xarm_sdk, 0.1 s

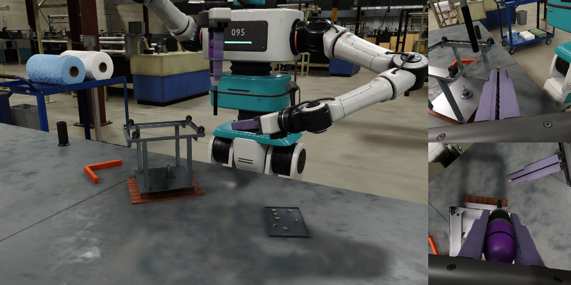R 367 41 357, 0 0 -100, 70 72 0, 33. L 344 101 204, -24 -94 -24, -97 24 0, 2. Base. Camera 1268 562 459, -83 -48 -29, -50 86 0
right.set_servo_cartesian([366.6, 41.1, 357.1, -179.8, 0.0, 135.9])
right.set_gripper_position(216)
left.set_servo_cartesian([344.2, 100.5, 203.6, 179.5, -76.0, -103.6])
left.set_gripper_position(12)
base.move(0.0, 0.0, 0.0)

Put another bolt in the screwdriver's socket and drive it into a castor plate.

right.set_servo_cartesian([354.1, 70.2, 357.7, -180.5, -0.2, 148.5])
right.set_gripper_position(151)
left.set_servo_cartesian([344.3, 100.5, 203.7, 179.5, -76.0, -103.6])
left.set_gripper_position(0)
base.move(-0.2, 0.0, 0.0)
